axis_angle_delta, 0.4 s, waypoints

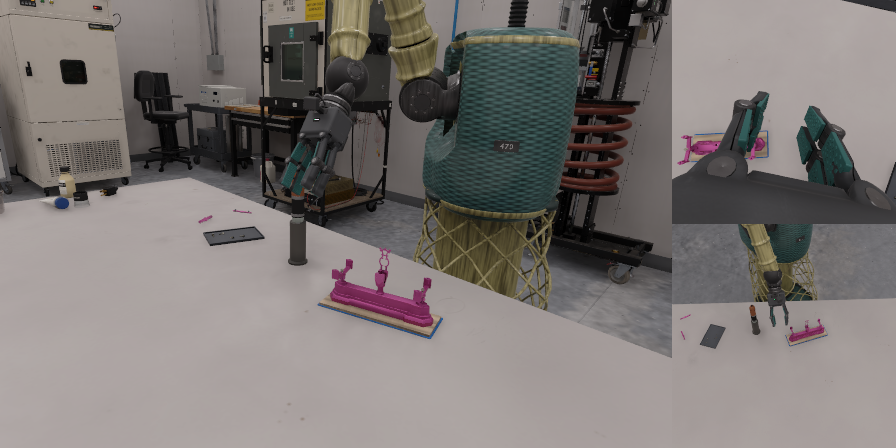R 612 -405 241, 56 -21 -80, -52 -85 -14, 50. Camera 1378 -161 429, -92 -22 -32, -24 97 3

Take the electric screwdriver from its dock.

position: -10.7 -5.3 3.2; rotation: 0.39 0.91 0.11 27.4
